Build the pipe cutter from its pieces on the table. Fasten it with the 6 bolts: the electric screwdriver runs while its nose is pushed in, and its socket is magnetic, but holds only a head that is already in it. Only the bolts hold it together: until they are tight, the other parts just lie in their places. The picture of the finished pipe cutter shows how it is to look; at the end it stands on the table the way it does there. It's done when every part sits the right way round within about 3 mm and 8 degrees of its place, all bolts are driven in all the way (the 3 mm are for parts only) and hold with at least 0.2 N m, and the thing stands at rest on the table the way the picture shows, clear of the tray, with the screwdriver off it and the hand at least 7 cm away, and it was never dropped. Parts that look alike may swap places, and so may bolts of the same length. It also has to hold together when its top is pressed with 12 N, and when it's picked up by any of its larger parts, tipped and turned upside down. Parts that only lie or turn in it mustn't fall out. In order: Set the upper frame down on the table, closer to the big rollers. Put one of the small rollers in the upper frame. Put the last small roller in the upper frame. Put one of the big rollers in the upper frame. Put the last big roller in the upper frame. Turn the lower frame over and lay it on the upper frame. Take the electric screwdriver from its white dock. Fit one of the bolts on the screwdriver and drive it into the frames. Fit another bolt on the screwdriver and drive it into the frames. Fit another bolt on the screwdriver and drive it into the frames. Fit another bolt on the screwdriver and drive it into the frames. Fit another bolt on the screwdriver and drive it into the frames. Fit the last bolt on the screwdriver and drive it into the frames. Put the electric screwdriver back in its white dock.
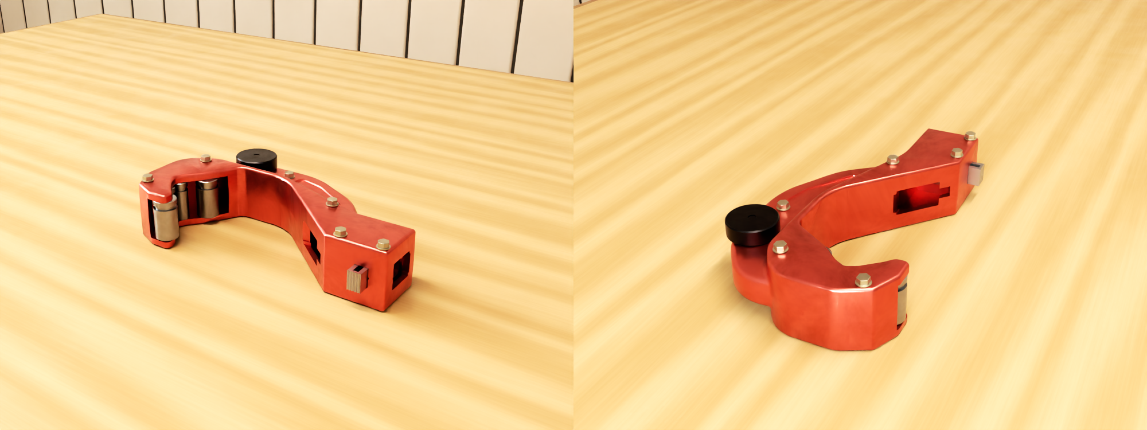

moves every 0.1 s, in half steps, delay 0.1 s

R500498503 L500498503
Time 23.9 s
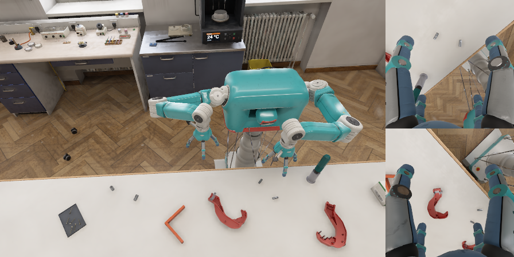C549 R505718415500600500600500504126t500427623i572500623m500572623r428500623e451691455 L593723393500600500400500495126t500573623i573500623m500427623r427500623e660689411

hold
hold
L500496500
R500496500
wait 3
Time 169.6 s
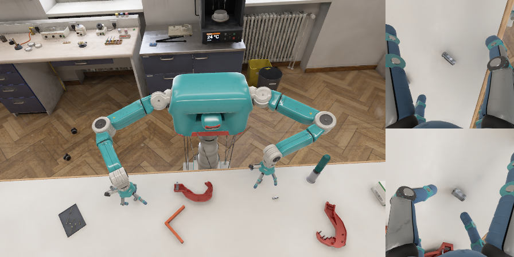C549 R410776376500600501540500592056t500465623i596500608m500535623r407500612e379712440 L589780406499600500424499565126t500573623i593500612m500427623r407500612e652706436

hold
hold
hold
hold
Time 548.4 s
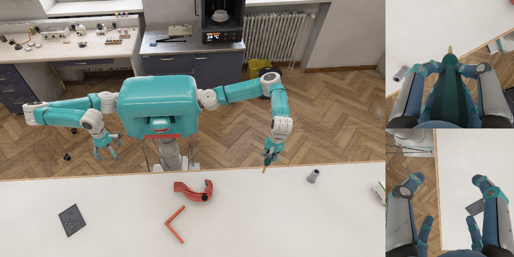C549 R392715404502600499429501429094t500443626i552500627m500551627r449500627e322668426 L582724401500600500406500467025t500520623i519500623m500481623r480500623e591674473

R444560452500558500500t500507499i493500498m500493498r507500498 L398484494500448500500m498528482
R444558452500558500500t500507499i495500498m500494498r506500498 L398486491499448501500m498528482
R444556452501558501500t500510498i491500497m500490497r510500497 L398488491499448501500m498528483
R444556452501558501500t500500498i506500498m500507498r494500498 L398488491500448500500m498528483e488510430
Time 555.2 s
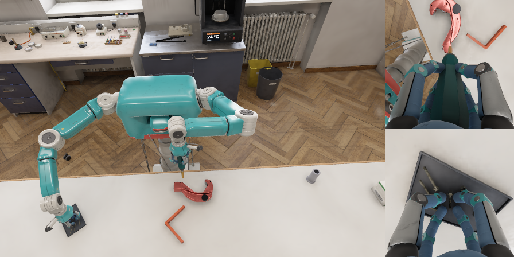C549 R335791352500600499464501593019t500483623i517500623m500516623r484500623e323707417 L480713391500600500553500415025t500520623i519500623m500481623r480500623e549673409

R499502507t500506500i495500500m500495500 Lm499528482
Rt500506500i494500500m500494500r506500500 Lm499528482
Rt500505500i495500500m500495500r505500500 Lm499528482
Rt500505500i495500500m500495500r505500500 Lm499528482
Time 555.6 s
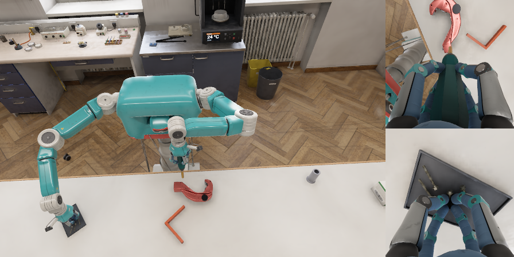C549 R335791353500600499464501593008t500489623i512500623m500511623r489500623e322706418 L480713391500600500553500415025t500520623i519500623m500481623r480500623e549673409

R499502504t500501500i498500500m500494500r506500500 Lm499528482
Rt500502499i497500499m500498499r504500499 Lm499528482
Rt500507495i490500494m500491494r509500494 Lm499528482
Rt500508496 Li472499483m499528482r528499483
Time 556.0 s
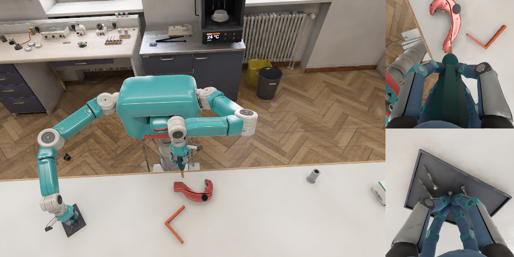C549 R335791353500600499464501593003t500491624i510500624m500507624r493500624e322706418 L480713391500600500553500415025t500520623i519500623m500481623r480500623e549673409

Rm500492495r508500495 Li472499483m499528482r528499483
Rt500506497i492500496 Li472499483m499528482r528499483
Li472499483m499528482r528499483
Li472499483m499528482r528499483
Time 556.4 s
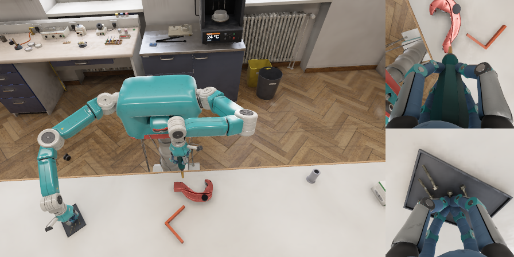C549 R335791353500600499464501593000t500493623i507500622m500507623r493500623e322706418 L480713391500600500553500415025t500520623i519500623m500481623r480500623e549673409

Li472499483m499528482r528499483
Li472499483m499528482r528499483
Li472499483m499528482r528499483
Li472499483m499528482r528499483
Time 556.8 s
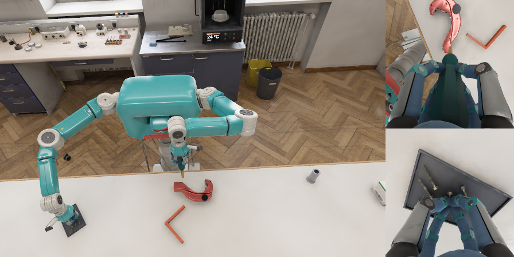C549 R335791353500600499464501593000t500493623i507500622m500507623r493500623e322706418 L480713391500600500553500415025t500520623i519500623m500481623r480500623e549673409

R499490501 Li472499483m499528482r528499483
R499476501 Li472499483m499528482r528499483
R501456501 Li472499483m499528482r528499483
R506438503t500506497i491500495m500491495r509500495 Li472499483m499528482r528499483
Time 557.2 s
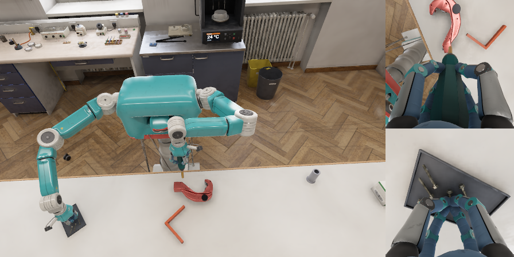C549 R334789353500600500464500593000t500493623i507500623m500507623r493500623e322705418 L480713391500600500553500415025t500520623i519500623m500481623r480500623e549673409

R516432506501498499500t500507496i490500494m500490494r511500494 Li472499483m499528482r528499483
R527436509500496497500t500508495i489500493m500488493r512500493 Li472499483m499528482r528499483
R546446515496484486500t500509495i488500492m500487492r513500492 Li472499483m499528482r528499483
R565458524492468473500t500509495i486500492m500486492r514500492 Li472499483m499528482r528499483
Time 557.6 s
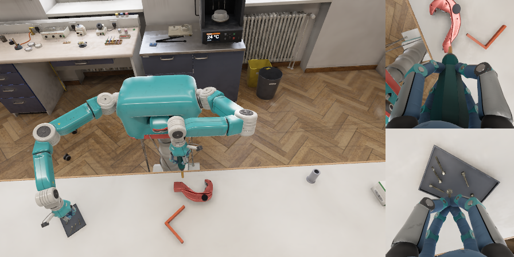C549 R338776354501600500463501593000t500494623i507500622m500506623r493500623e320698420 L480713391500600500553500415025t500520623i519500623m500481623r480500623e549673409

R578474530487462467500t500510494i485500491m500485490r515500490 Li472499483m499528482r528499483
R584486533486464468500t500511493i484500490m500484489r517500489e480496525 Li472499483m499528482r528499483
R588492534484466470500t500512493i483500489m500483489 Li472499483m499528482r528499483
R591492534482466470500t500512492i482500488m500482488r519500488 Li472499483m499528482r528499483
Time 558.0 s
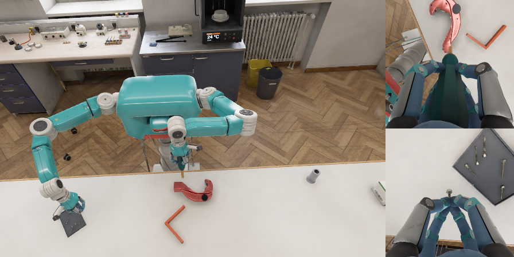C549 R354771359523597494443518580000t500494622i507500622m500506622r494500622e315696426 L480713391500600500553500415025t500520623i519500623m500481623r480500623e549673409

R591496537479466470500t500513492i481500487m500481487r520500487 Li472499483m499528482r528499483
R589496535477466471500 Li472499483m499528482r528499483
R589496535476468473500 Li472499483m499528482r528499483
R592496532475470471500 Li472499483m499528482r528499483
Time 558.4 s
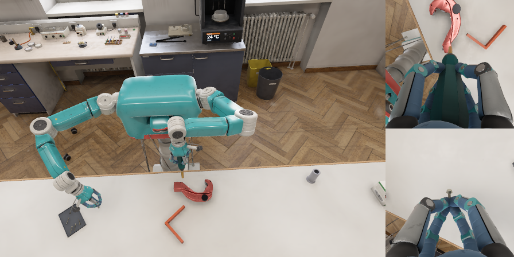C549 R375770366545588489431543558000t500495622i506500622m500506622r494500622e312699429 L480713391500600500553500415025t500520623i519500623m500481623r480500623e549673409

R591496531473472473500 Li472499483m499528482r528499483
R589494530470472473500 L500494503i472499483m499528482r528499483
R591494531468472473500e507534495 Li472499483m499528482r528499483
R592492532468474473500 Li472499483m499528482r528499483
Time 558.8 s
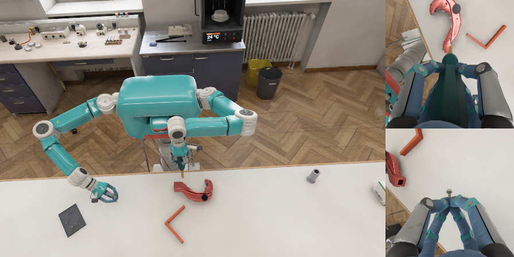C549 R395769373565575484432566532000t500495622i506500622m500506622r494500622e312706430 L480713391500600500553500415025t500520623i519500623m500481623r480500623e549673409

R592494532466478475500 Li472499483m499528482r528499483
R591496531465480476500 Li472499483m499528482r528499483
R589494533463480475500 Li472499483m499528482r528499483
R589492533462482474500 Li472499482m499528482r528499483
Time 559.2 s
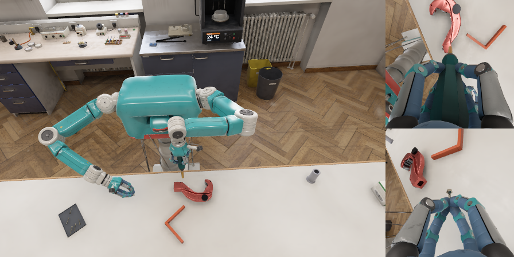C549 R415768379580556481443582501000t500495622i506500622m500506622r494500622e315715428 L480713391500600500553500415025t500520623i519500623m500481623r480500623e549673409

R588494534461484475500 Li472499482m499528482r528499483
R589496533459486476500 Li472499483m499528482r528499483
R591498534459488476500 Li472499483m499528482r528499483
R588500534459490476500 Li472499483m499528482r528499483
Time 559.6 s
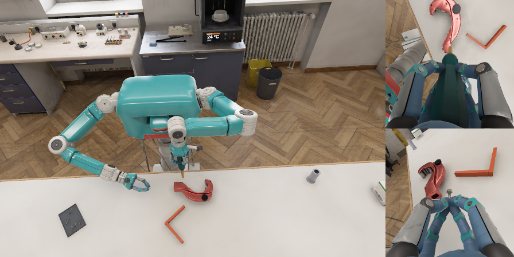C549 R435767386591534478461587469000t500495622i506500622m500506622r494500622e323730426 L480713391500600500553500415025t500520623i519500623m500481623r480500623e549673409

R589498533459492476500e559576500 Li472499483m499528482r528499483
R589496530458494478500 Li472499483m499528482r528499483e500496503
R587498523464496481500 Li472499483m499528482r528499483
R584500512472498486500r520500486 Li472499483m499528482r528499483
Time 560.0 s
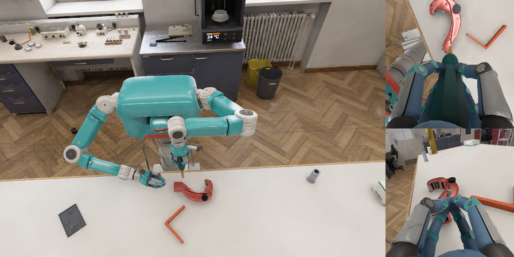C549 R455767392597511477478578441000t500495622i506500622m500506622r494500622e336746425 L480713391500600500553500415025t500520623i519500623m500481623r480500623e549673409

R578500503484500491500 Li472499483m499528482r528499483
R569498498 Li472499483m499528482r528499483
R555498496 Li472499483m499528482r528499483
R541496494 Li472499483m499528482r528499483
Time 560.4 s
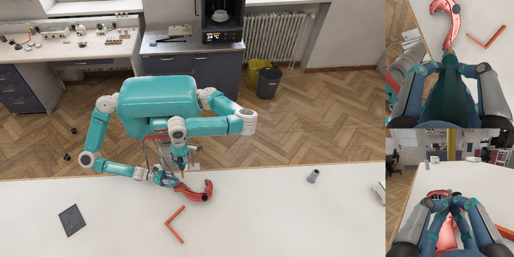C549 R472768393597500477484571431000t500495622i506500622m500506622r494500622e351755424 L480713391500600500553500415025t500520623i519500623m500481623r480500623e549672409

R522498496 Li472499483m499528482r528499483
Li472499483m499528482r528499483
Li472499483m499528482r528499483
Li472499483m499528482r528499483
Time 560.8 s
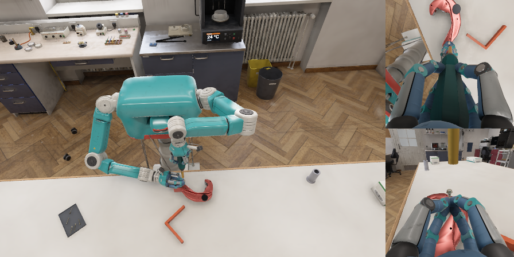C549 R478768392597500477484571431000t500495622i506500622m500506622r494500622e357758424 L480713391500600500553500415025t500520623i519500623m500481623r480500623e549672409

Li472499482r528499483
R500496500 Li472499482r528499483
R500496500499500499500 Li472499482r528499483
Li472499483m499528482r528499483
R500496503 Li472499483m499528482r528499483
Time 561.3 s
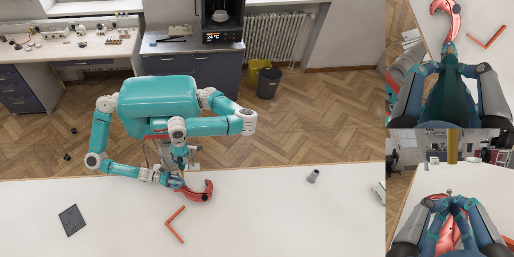C549 R478768392597500477484571431000t500495622i506500622m500506622r494500622e357757423 L480713391500600500553500415025t500520623i519500623m500481623r480500623e549672409

Li472499482r528499483
Li472499482r528499483
Li472499482r528499483
Li472499482r528499483
Li472499482r528499483
Li472499482r528499483
Li472499482r528499483
Li472499483m499528482r528499484
Li472499483m499528482r528499484
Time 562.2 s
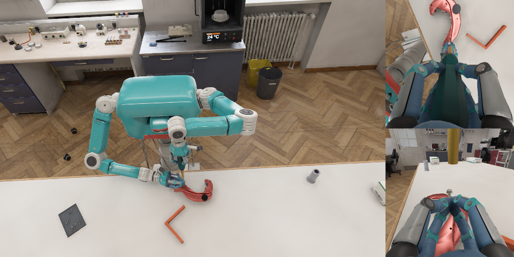C549 R478768392597500477484571431000t500495622i506500622m500506622r494500622e357757423 L480713391500600500553500415025t500520623i519500623m500481623r480500623e549672409

Li472499482r528499483
Li472499483m499528482r528499483
Li472499483m499528482r528499483
Li472499483m499528482r528499483
Li472499483m499528482r528499483
Li472499483m499528482r528499483
Li472499483m499528482r528499483
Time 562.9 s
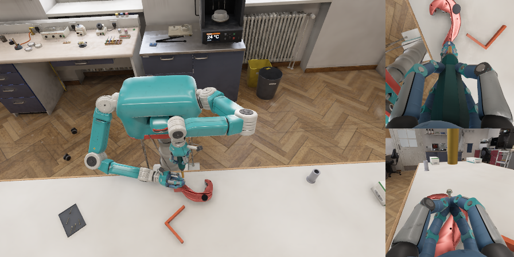C549 R478768392597500477484571431000t500495622i506500622m500506622r494500622e357757423 L480713391500600500553500415025t500520623i519500623m500481623r480500623e549672409

Li472499483m499528482r528499483
Li472499483m499528482r528499483
Li472499483m499528482r528499483
Li472499483m499528482r528499483
Li472499483m499528482r528499483
Li472499483m499528482r528499483
Li472499483m499528482r528499483
Li472499483m499528482r528499483
Li472499483m499528482r528499483
Li472499483m499528482r528499483
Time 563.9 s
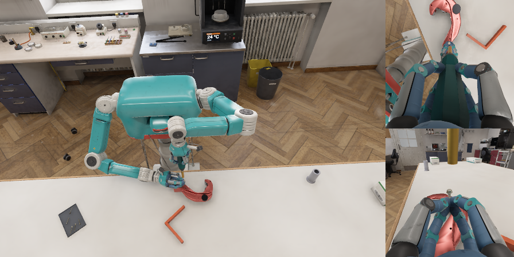C549 R478768392597500477484571431000t500495622i506500622m500506622r494500622e357757423 L480713391500600500553500415025t500520623i519500623m500481623r480500623e549672409

Li472499483m499528482r528499483
Li472499483m499528482r528499483
Li472499483m499528482r528499483
Li472499483m499528482r528499483
Li472499483m499528482r528499483
Li472499483m499528482r528499483
Li472499483m499528482r528499483
Li472499483m499528482r528499483
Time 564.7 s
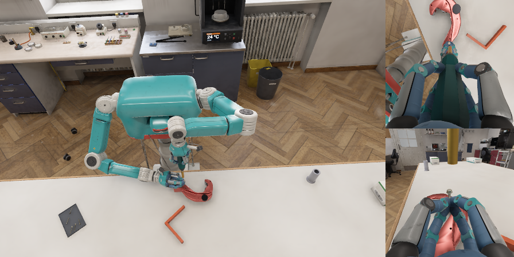C549 R478768392597500477484571431000t500495622i506500622m500506622r494500622e357757423 L480713391500600500553500415025t500520623i519500623m500481623r480500623e549672409

Li472499483m499528482r528499483
Li472499483m499528482r528499483
Li472499483m499528482r528499483
Li472499483m499528482r528499483
Li472499483m499528482r528499483
Li472499483m499528482r528499483
Li472499483m499528482r528499483
Li472499483m499528482r528499483
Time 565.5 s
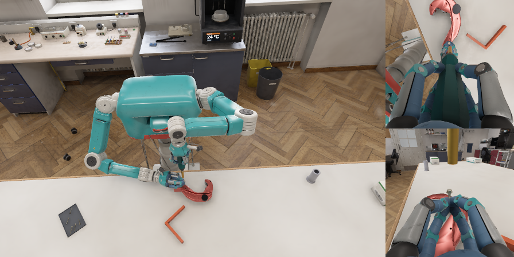C549 R478768392597500477484571431000t500495622i506500622m500506622r494500622e357757423 L480713391500600500553500415025t500520623i519500623m500481623r480500623e549672409

Li472499483m499528482r528499483
Li472499483m499528482r528499483
Li472499483m499528482r528499483
Li472499483m499528482r528499483
Li472499483m499528482r528499483
Li472499483m499528482r528499483
Li472499483m499528482r528499483
Li472499483m499528482r528499483
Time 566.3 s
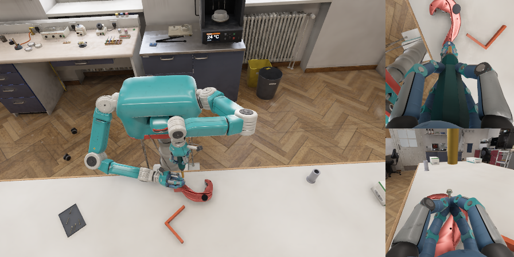C549 R478768392597500477484571431000t500495622i506500622m500506622r494500622e357757423 L480713391500600500553500415025t500520623i519500623m500481623r480500623e549672409

Li472498483m499528482r528499483
Li472498483m499528482r528498483
Li472498483m499528482r528498483
Li472498483m499528482r528498483
Li472498483m499528482r528498483
Li472498483m499528482r528498483
Li472498483m499528482r528498483
Li472498483m499528482r528498483
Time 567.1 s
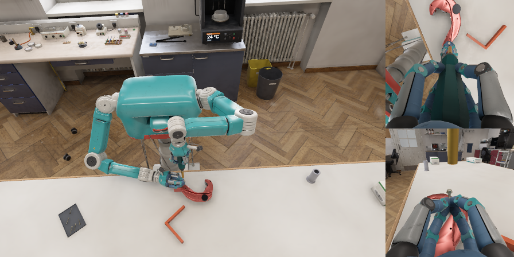C549 R478768392597500477484571431000t500495622i506500622m500506622r494500622e357757423 L480713391500600500553500415025t500520623i519500623m500481623r480500623e549672409

Li472498483m499528482r528498483
Li472498483m499528482r528498483
Li472498483m499528482r528498483
Li472498483m499528482r528498483
Li472498483m499528482r528498483
Li472498483m499528482r528498483
Li472498483m499528482r528498483
Li472498483m499528481r528498483
Li472498483m499528481r528498483
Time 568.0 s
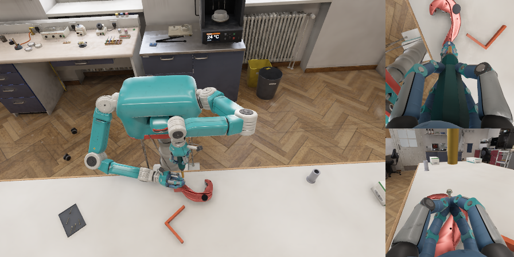C549 R478768392597500477484571431000t500495622i506500622m500506622r494500622e357757423 L480713391500600500553500415025t500520623i519500623m500481623r480500623e549672409

Li472498483m499528482r528498483
Lt500482490i472498483m499528482r528498483
L500500503i472498483m499528482r528498483
L503508506i472498483m499528482r528498483
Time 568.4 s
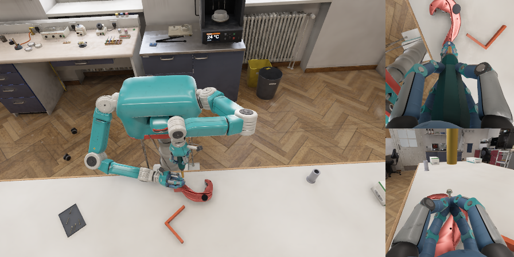C549 R478768392597500477484571431000t500495622i506500622m500506622r494500622e357757423 L480713391500600500553500415025t500520623i519500623m500482623r480500623e549672409

L505516507i472498483m499528482r528498483
L505518507i472498483m499528482r528498483
L505518507i472498483m499528482r528498483
L503516506i472498483m499528482r528498483
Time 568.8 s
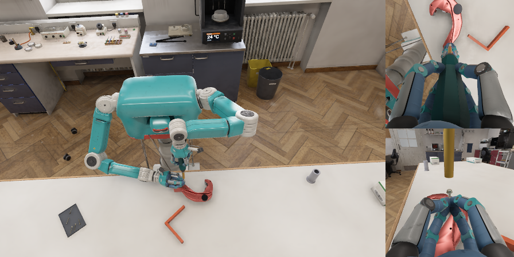C549 R478768392597500477484571431000t500495622i506500622m500506622r494500622e357757423 L481718392500600500553500415025t500520623i519500623m500482623r480500623e550674409

L500512503i472498483m499528482r528498483
L499508501i472498483m499528482r528498483
R499494501 L500502503i472498483m499528482r528498483
L500498503i472498483m499528482r528498483
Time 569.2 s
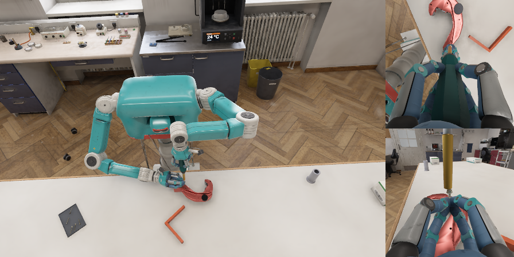C549 R478768392597500477484571431000t500495622i506500622m500506622r494500622e357757423 L481722392500600500553500415025t500520623i519500623m500482623r480500623e551676409

Li472498483m499528482r528498483
Li472498483m499528482r528498483
Li472498483m499528482r528498483
Li472498483m499528482r528498483
Li472498483m499528482r528498483
Li472498483m499528482r528498483
Li472498483m499528482r528498483
Li472498483m499528482r528498483
Li472498483m499528482r528498483
Li472498483m499528482r528498483
Li472498483m499528482r528498483
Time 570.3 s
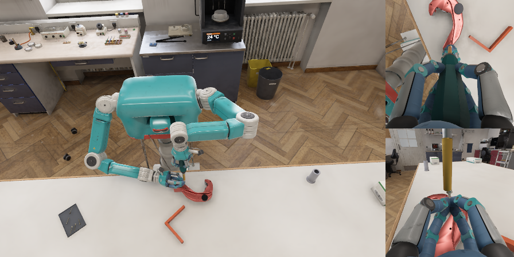C549 R478767392597500477484571431000t500495622i506500622m500506622r494500622e357757423 L481722392500600500553500415025t500520623i519500623m500482623r480500623e551677409

Li472498483m499528482r528498483
Li472498483m499528482r528498483
Li472498483m499528482r528498483
Li472498483m499528482r528498483
Li472498483m499528482r528499483
L499492501i472498483m499528482r528499483
L497490500i472498483m499528482r528499483
L497490500i472499483m499528482r528499483
Li472499483m499528482r528499483
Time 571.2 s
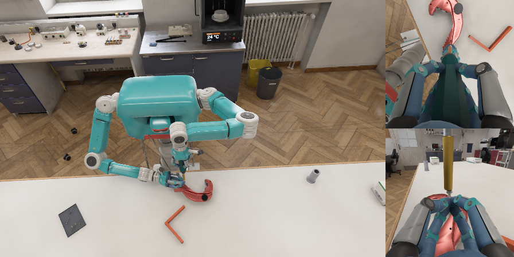C549 R478767392597500477484571431000t500495622i506500622m500506622r494500622e357757423 L480721392500600500553500415025t500520623i519500623m500482623r480500623e551677409

L499492501i472499483m499528482r528499483
Li472499483m499528482r528499483
Li472499483m499528482r528499483
Li472499483m499528482r528499483
Li472499483m499528482r528499483
Li472499483m499528482r528499482
Li472499483m499528482r528499482
Li472499483m499528482r528499483
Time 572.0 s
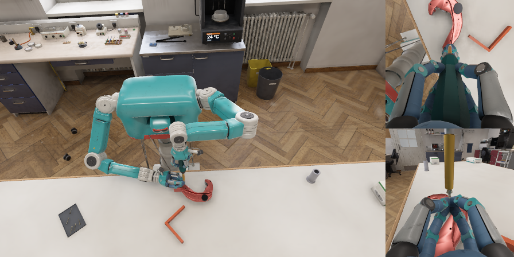C549 R478767392597500477484571431000t500495622i506500622m500506622r494500622e357757423 L480721391500600500553500415025t500520623i519500623m500482623r480500623e550676409

Li472499483m499528482r528499483
Li472499483m499528482r528499483
Li472499483m499527482r528499483
Li472499483m499527482r528499483
Li472499483m499528482r528499483
Li472499483m499528482r528499483
Li472499483m499528482r528499483
Li472499483m499528482r528499483
L501496501i472499483m499528482r528499483
L503498503i472499483m499528482r528499483
L503500503i472499483m499527482r528499483
L501500501i472499483m499527482r528499483
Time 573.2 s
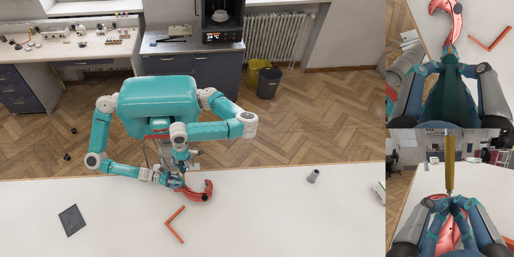C549 R478767392597500477484571431000t500495622i506500622m500506622r494500622e357757423 L481722391500600500553500415025t500520623i519500623m500482623r480500623e550677409

L500498500500518500500i472499483m499527483r528499483
L500496500499548501500i472499483m499527483r528499483
L500496503499568501500i472499483m499527483r528499483
L500494503499574499500i472499483r528499483
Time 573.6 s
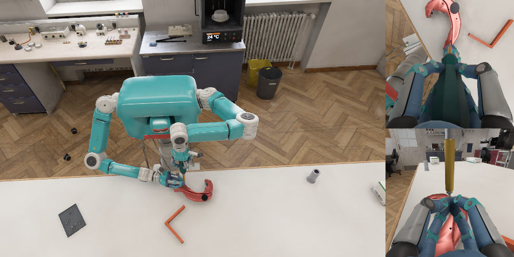C549 R478768392597500477484571431000t500495622i506500622m500506622r494500622e357757423 L481722391500600500539500408025t500520623i519500623m500482623r480500623e551678408

L499494501499574499500i472499483r528499483
L499494501500574500500i472499483r528499483
L499496501499574501500i472499483r528499483
L499496501499574501500i472499483r528499483
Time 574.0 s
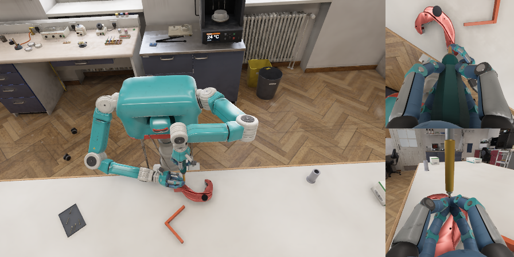C549 R478767392597500477484571431000t500495622i506500622m500506622r494500622e357757423 L481722391500600499484500401025t500520623i519500623m500482623r480500623e550681408

L500494503500574500500i472499483r528499483
Rm500481487 L500492503500574500500i472499483r528499483
L500494503499574501500i472499483r528499483
L499494501497574500500i472499483r528499483
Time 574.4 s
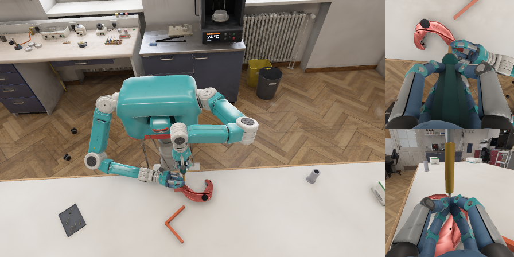C549 R478767392597500477484571431000t500495622i506500622m500506622r494500622e357757423 L481723391499600499434499425025t500520623i519500623m500481623r480500623e550684407

L499494501499556499500i472499483r528499483
L499496501500526500500i472499483r528499483
Li472499483r528499483
Li472499483r528499483
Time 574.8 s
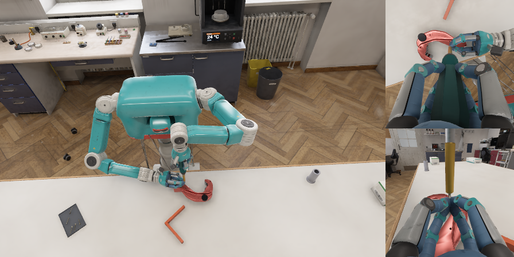C549 R478767392597500477484571431000t500495622i506500622m500506622r494500622e357757423 L481723391499600499410499455025t500520623i519500623m500482623r480500623e550686406

Li472499483r528499483
Li472499483r528499483
Li472499483m499527483r528499483
Li472499483m499527483r528499483
Li472499483r528499483
Li472499483r528499483
Li472499483r528499483
Li472499483r528499483
Li472499483r528499483
Li472499483r528499483
Li472499483r528499483
Li472499483r528499483
Li472499483r528499483
Li472499483r528499483
Li472499483r528499483
Li472499483r528499483
Li472499483r528499483
Li472499483r528499483
Li472499483r528499483
Li472499483r528499483
Li472499483r528499483
Li472499483r528499483
Li472499483r528499483
Li472499483r528499483
Li472499483r528499483
Li472499483r528499483
Li472499483r528499483
Li472499483r528499483
Li472499483r528499483
Li472499483r528499483
Li472499483r528499483
Li472499483r528499483
Li472499483r528499483
Li472499483r528499483
Li472499483r528499483
Li472499483r528499483
Li472499483r528499483
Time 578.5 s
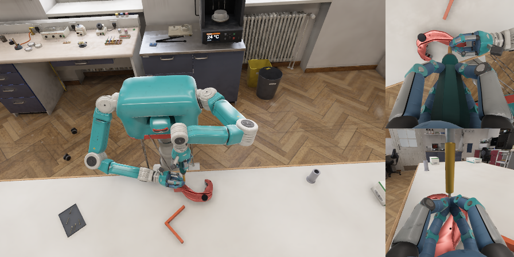C549 R478767392597500477484571431000t500495622i506500622m500506622r494500622e357757423 L481723391499600499411498455025t500520623i519500623m500482623r480500623e550686406

Li472499483r528499483
Li472499483r528499483
R500498503t500512492i483500488m500482488r518500487 Li472499483r528499483
Rt500504496i491500493m500491493r509500493 Li472499483r528499483
Rt500494500i504500499m500504499r496500499 Li472499483r528499483
Rt500489501i510500501m500511501r490500501 Li472499483r528499483
Li472499483r528499483
Li472499483r528499483
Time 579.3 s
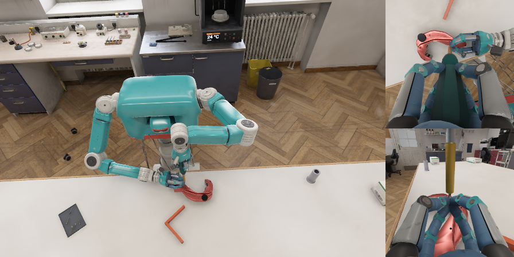C549 R478768392597500477484571431006t500490622i509500621m500509621r491500622e357757423 L481723391499600499411498455025t500520623i519500623m500482623r480500623e550686406

Li472499483r528499483
Li472499483r528499483
R496496502i501500500 Li472499483r528499483
R483496504 Li472499483r528499483
